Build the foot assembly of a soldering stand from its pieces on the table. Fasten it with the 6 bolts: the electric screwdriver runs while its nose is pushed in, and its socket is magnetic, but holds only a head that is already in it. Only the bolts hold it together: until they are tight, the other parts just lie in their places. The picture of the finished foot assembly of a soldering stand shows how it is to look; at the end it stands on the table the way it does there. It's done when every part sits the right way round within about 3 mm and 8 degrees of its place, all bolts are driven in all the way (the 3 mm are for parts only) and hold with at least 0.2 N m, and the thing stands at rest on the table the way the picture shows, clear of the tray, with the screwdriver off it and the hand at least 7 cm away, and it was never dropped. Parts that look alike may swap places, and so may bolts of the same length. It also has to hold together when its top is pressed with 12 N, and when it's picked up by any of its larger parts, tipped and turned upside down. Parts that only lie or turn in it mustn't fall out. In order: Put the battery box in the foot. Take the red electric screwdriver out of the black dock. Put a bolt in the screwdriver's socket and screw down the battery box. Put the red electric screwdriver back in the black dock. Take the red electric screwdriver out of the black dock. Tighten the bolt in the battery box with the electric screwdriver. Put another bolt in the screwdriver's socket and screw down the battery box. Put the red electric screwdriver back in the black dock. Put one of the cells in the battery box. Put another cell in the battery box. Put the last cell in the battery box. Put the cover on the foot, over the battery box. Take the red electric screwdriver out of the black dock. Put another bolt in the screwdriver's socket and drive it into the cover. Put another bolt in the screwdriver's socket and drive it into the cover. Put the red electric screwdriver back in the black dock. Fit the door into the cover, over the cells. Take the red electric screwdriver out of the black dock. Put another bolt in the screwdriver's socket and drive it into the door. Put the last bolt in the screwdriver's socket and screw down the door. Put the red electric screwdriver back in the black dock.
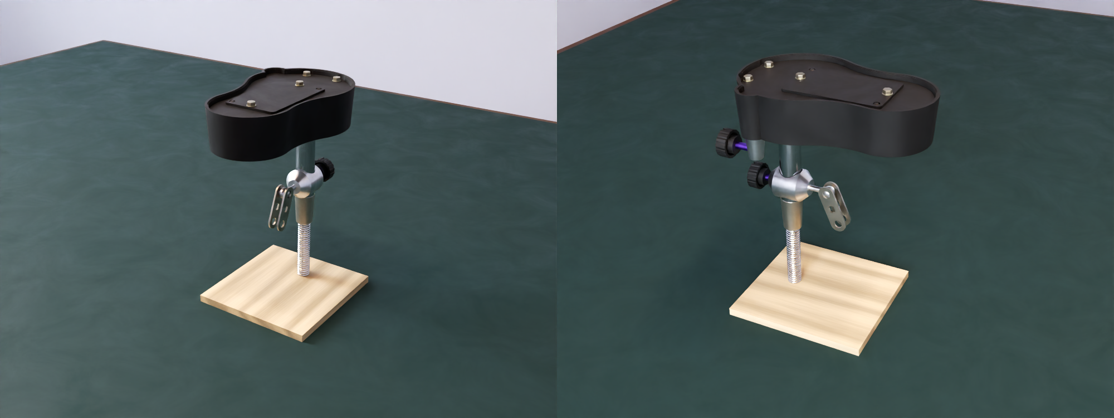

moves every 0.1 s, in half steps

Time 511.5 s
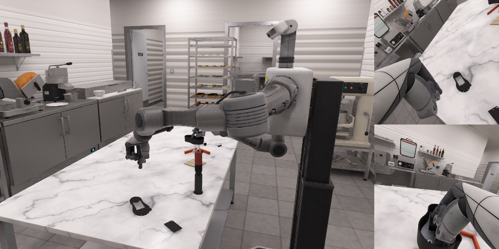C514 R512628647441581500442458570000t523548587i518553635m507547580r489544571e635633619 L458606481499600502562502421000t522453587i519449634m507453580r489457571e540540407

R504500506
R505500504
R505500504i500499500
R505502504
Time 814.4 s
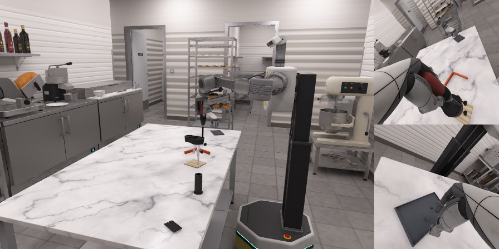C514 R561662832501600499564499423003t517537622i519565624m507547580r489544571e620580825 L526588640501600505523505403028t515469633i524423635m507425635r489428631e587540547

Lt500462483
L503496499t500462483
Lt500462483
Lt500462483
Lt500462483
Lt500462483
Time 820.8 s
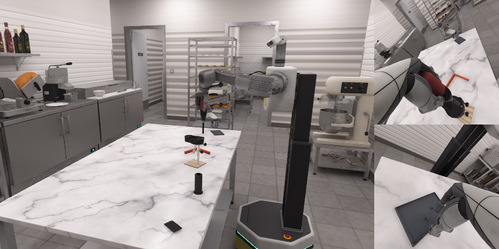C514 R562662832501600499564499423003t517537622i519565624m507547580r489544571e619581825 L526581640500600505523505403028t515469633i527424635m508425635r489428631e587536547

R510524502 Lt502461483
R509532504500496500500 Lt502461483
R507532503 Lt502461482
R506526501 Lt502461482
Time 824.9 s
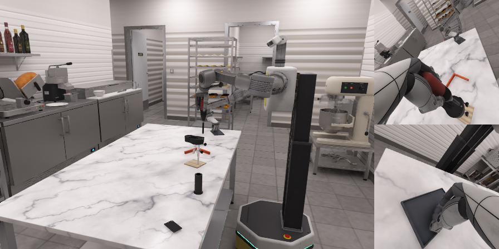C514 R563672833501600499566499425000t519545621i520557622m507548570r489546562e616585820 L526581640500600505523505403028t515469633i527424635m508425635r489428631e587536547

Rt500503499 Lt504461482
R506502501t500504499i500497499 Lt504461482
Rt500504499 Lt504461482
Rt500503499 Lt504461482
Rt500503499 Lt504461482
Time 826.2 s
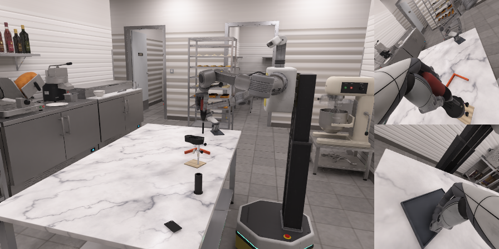C514 R563671832501600499566499425000t519545622i520557623m507548570r489546562e619591819 L526581640501600505523505403028t515469633i527424635m508425635r489428631e587537547

R493474477517506501500t500505498 Lt505461482
R482472457530510501500t500505498m500500499r500500499e519490517 Lt506460482
R471472437543516502500t500504498 Lt506460482e494500504
R465472421550520507500t500504498 Lt506460482
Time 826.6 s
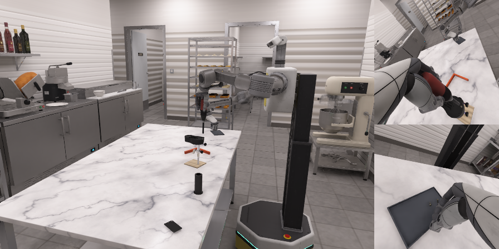C514 R559666825501598521560516422000t519545622i520557623m507548569r489546561e624590822 L526581640500600505523505403028t515469633i527424635m508425635r489428631e587536547

R461474410552522512500t500504498 Lt506460482
R460474408550524520500 Lt506461482
R459476405549524528500 Lt506461482
R461478406544522533500 L503492503t506460482
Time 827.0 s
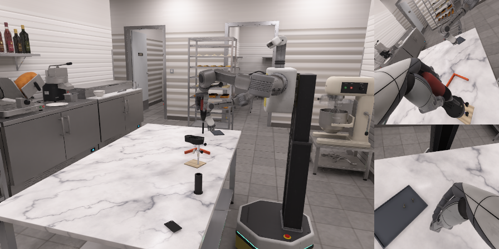C514 R550660808495583555542552426000t519545622i520557623m507548569r489546561e622595818 L526581640501600505523505403028t515469633i527424635m508425635r489428631e587536547

R461480406540520538500 L500486509t506460482
R460482409533520543500 L498476523t506460482
R459482411528518550500 L495466540t506460482
R459482411522514554500 L492460562500498500500t507460482
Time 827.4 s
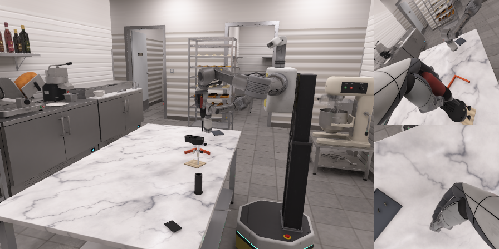C514 R541655789483563576511578438000t519545622i520557623m507548569r489546561e617602809 L525577644501600505523505403028t515469633i527424635m508425635r489428631e583538550

R461484412514512557500 L488460580t507460482
R461484412506510560500 L485468592500500500500t507460482
R460486409501506562500i501497499e512548440 L481478595t507460482
R461486412495502564500 L481488597t507460482
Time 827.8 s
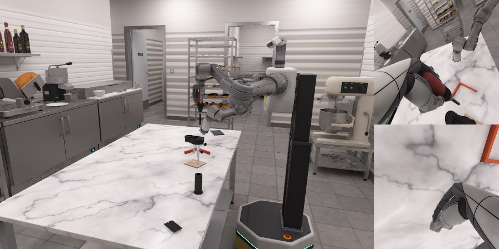C514 R531650770466547581473578443000t519545622i520557623m507548569r489546561e617611798 L521571662501600505524504403028t515469633i527424635m508425635r489428631e565546562

R465486412491500564500 L481494595t507460482
R465488416484496561500t500504498 L481502595t507460482
R464490420478492558500i500496498 L479506596t507460481
R461492421475488557500t500504499 L479508596t507460481
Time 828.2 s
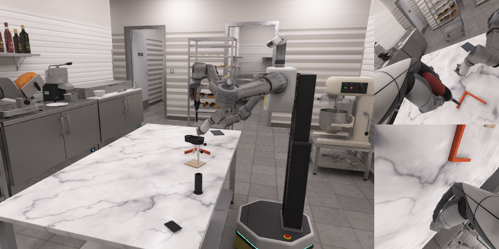C514 R522647751447538576444552436000t519545621i520557623m507548569r489546561e621619788 L516572682502600504524504403028t515469633i527424635m508425635r489428631e550552579

R457494419473484556500t500504499 L481510597t507460481
R460498418471480550500t500504499 L484516594t508460481
R462500424471478546500t500504499 L482524593t508460481i495530489
R470502436473478536500t500504499 L482532588
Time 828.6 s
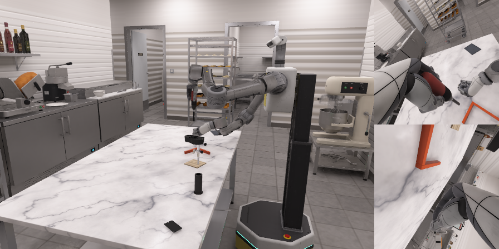C514 R513646733427529562439515422000t519546622i520557623m507548569r489546561e625624780 L511576702502600504524504403028t515469633i527424635m508425635r489428631e541556597

R473504448479480528500t500503499e500508480 L482538584
R481506463485484519500 L485544572
R488506479491490511500 L487550558
R495506491495494506500 L492554542
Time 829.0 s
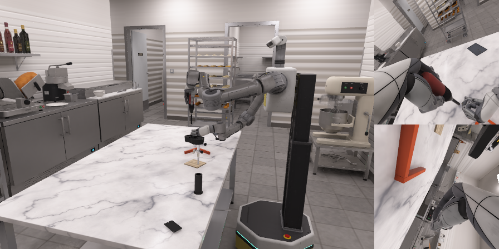C514 R508646724417525551447496415000t519546622i520557623m507548569r489546561e625626776 L507586718502600504524504403028t515469633i527424635m508425635r489428631e537562611

L496552529
L497546516
L499540506500498500500
L502528501
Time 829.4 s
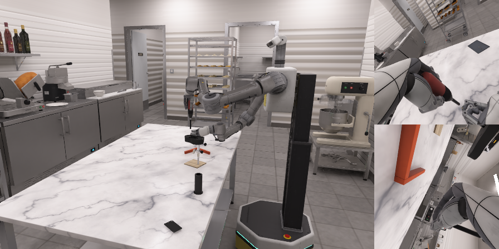C514 R507647723416524549448494415000t519546622i520557623m507548569r489546561e625626776 L506596722502600504524504403028t515469633i527424635m508425635r489428631e538568615

L503516499
L503506499t509460481
L503500499t509460481
Lt509460481
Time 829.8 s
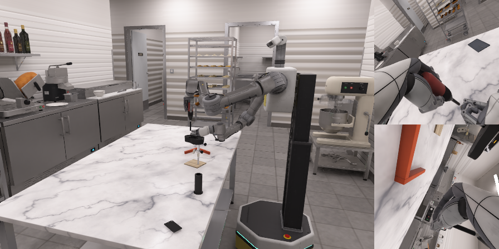C514 R507647723416524549448494415000t519546622i520557623m507548569r489546561e625626776 L506599722501600504525504403028t515469633i527424635m508425635r489428631e539570615

Rt500503499 Lt509460481
Rt500503499 Lt509460481
Rt500503499 Lt509460481
Rt500503499 Lt509460481
Rt500503499 Lt510460481
Rt500503499 Lt510460481
Rt500503498 Lt510460481
Rt500503498 Lt510460481
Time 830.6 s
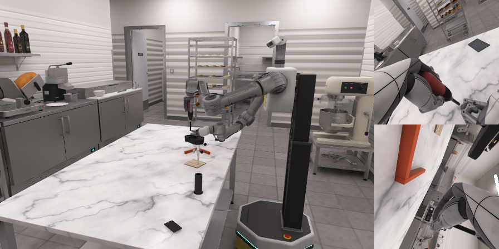C514 R507647723416524549448494415000t519545622i520557623m507548569r489546561e625626776 L506599722501600504525504403028t515469633i527424635m508425635r489428631e539570615

Rt500503499 Lt510460481
Rt500504499i501495498 Lt510460481
Rt500504499 Lt510460481
Rt500504499 L503498499500498500500t510460481
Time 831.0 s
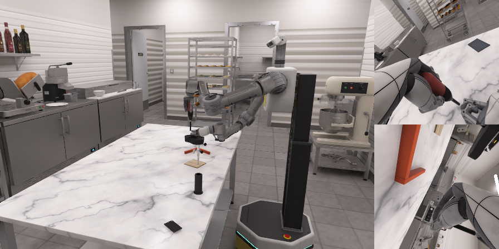C514 R507647723416524549448494415000t519545622i520556623m507548569r489546561e625626776 L506599722501600504525504403028t515469633i527424635m508425635r489428631e539570615

R502496501498500499500t500504498i501495497 L503502499500494500500t510460481
R504496500495500498500t500504498 L503506497500488500500t510460481
R504496500494500495500t500504498 L504512495500480500500t511460481
R504498500494500495500t500504498 L504514495499480502500t511460481
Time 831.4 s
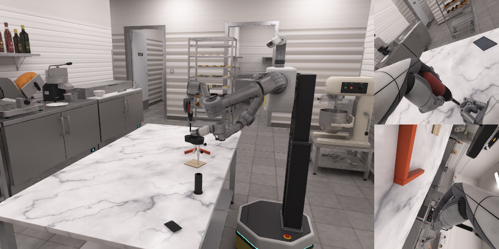C514 R507647723417528548448493415000t519545622i520556623m507548569r489546561e625626777 L506602721501600505535504406028t515469633i527424635m508425635r489428631e540572614

R502496501493500497500t500504498 L506514496499484502500t511460480
Rt500504499 L503510497500490500500t511460480
Rt500504499 L503504499500496500500t511460480
Rt500504499 L502500501t511460481i494531488
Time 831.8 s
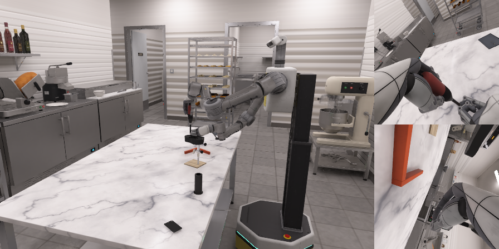C514 R507647723417530548448491415000t519545622i520556623m507548569r489546561e626626777 L506604721501600504541504409028t516468633i527423635m508425635r489428631e541575614

Rt500504498 Lt511461481
Rt500504498 Lt511460481
Rt500504498 Lt511460481i499530489
Rt500504499 Lt511460481
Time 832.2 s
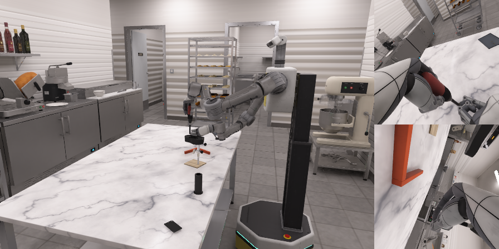C514 R507647723417530548448491415000t519545622i520556623m507548569r489546561e626626777 L506605721501600504540504409028t516468633i523423635m507425635r489428631e541575614

Rt500504499 Lt511460481
Rt500504499 Lt511460481m500511496
Rt500504498 Lt511460481
Rt500504498 Lt511460481
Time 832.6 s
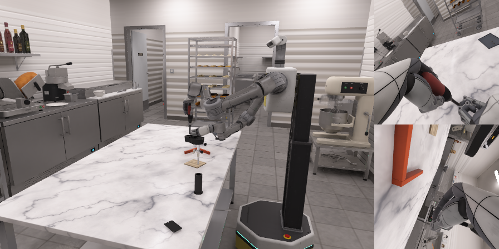C514 R507647723417530548448491415000t519545622i520556623m507548569r489546561e626626777 L506605721501600504540504409028t516468633i524423635m507425635r489428631e541575614

Rt500504498 Lt510460481
Rt500504498 Lt510460481
Rt500504499 Lt510460481
Rt500504499 Lt510460481
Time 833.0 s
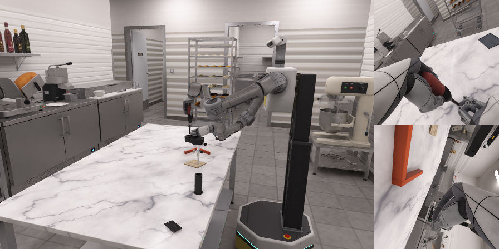C514 R507647723417530548448491415000t519545622i520556623m507548569r489546561e626626777 L506605721501600504540504409028t516468633i524423635m506425635r489428631e541575614

Rt500504499 Lt510460481
Rt500504498 Lt510460481
Rt500504498 Lt510460481
Rt500504498 Lt510460481
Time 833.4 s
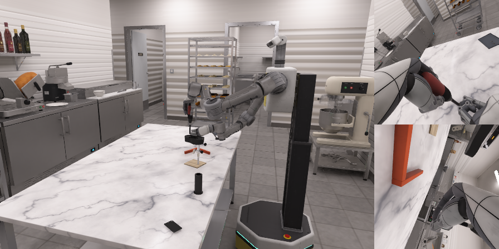C514 R507647723417530548448491415000t519545622i520556623m507548569r489546561e626626777 L506605721501600504540504409028t516468633i524423635m506425635r489428631e541575614

Rt500505499 Lt510460481
Rt500505499 Lt510460481
Rt500504498 Lt510460481
Rt500504498 L505496502t510460481
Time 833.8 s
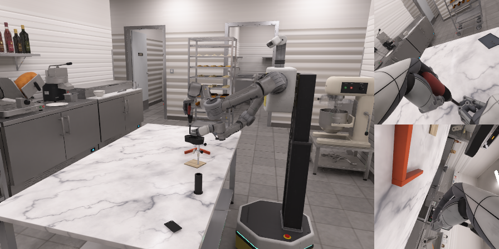C514 R507647723417530548448491415000t519545622i520556623m507548569r489546561e626626777 L506605721501600504540504409028t516468633i524423635m506425635r489428631e541575614

Rt500504498 L509498504t510460481
Rt500505498 L509498504t510460481
Rt500505498 L507500503t509460481
Rt500505498 L504500502t509460481
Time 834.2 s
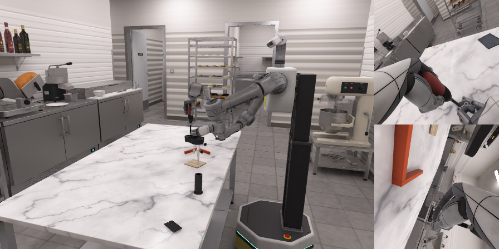C514 R507647723417530548448491415000t519545622i520556623m507548569r489546561e626626777 L507605721501600504540504409028t516468633i524423635m506425635r489428631e541576614

Rt500505498 L502500501t509460481
Rt500505498 L502498501t509460481
Rt500505498 L502500501t509460481
Rt500505498 L502500501t509460481
